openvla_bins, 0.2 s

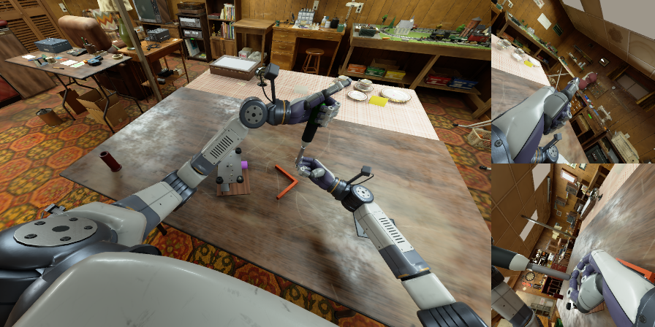R 172 3 597, -98 -17 -13, 1 -64 77, 0, tips 18 41 106, 19 55 108, 6 45 63, -10 43 56, -22 42 51. L 237 -108 400, 80 50 -34, -60 64 -47, 0, tips 65 -95 79, 22 -35 62, 5 -31 63, -11 -30 63, -28 -40 73. Base. Head 22 49. Camera 653, 0 -65 -76

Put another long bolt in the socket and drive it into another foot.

128 127 127 125 128 128 0 128 128 128 128 128 128 128 128 128 128 128 128 128 128 128 128 128 128 128 128 128 0 128 128 128 128 128 128 128 128 128 128 128 128 128 128 128 128 128 128 128 128
